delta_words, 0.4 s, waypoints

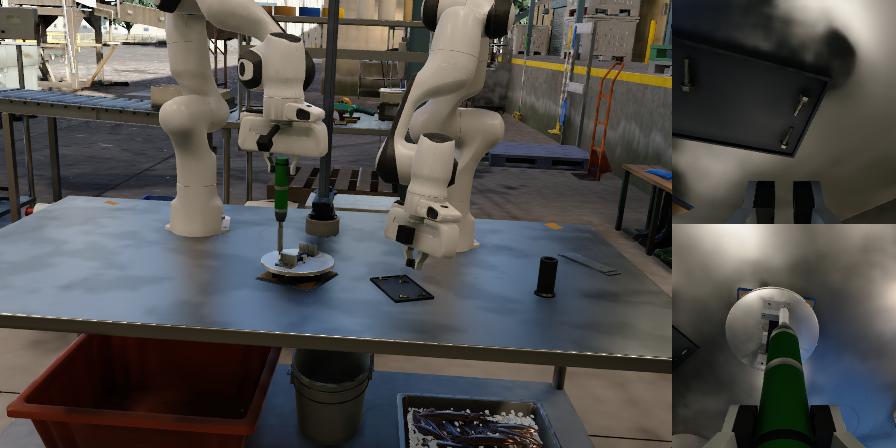R -109 276 1446, -1 100 -1, -94 -1 33, 30. L 192 468 1394, -13 99 -10, 58 -1 -82, 10. Camera 1309, 1 27 96, 100 -4 0

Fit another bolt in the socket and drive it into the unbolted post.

R up 1 close 30 L right 9 down 28 near 5 tipnear 3 cw 15 tipright 11
